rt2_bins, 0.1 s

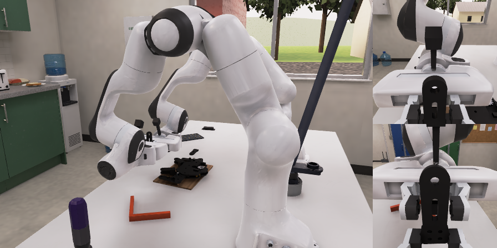R 526 100 145, -2 100 0, 100 2 0, 26. L 525 117 176, 0 -100 0, -100 0 0, 30. Camera 18 1080 545, 33 -91 -26, -94 -34 -1

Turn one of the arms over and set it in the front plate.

0 128 128 128 128 128 128 200 128 134 128 128 128 128 158
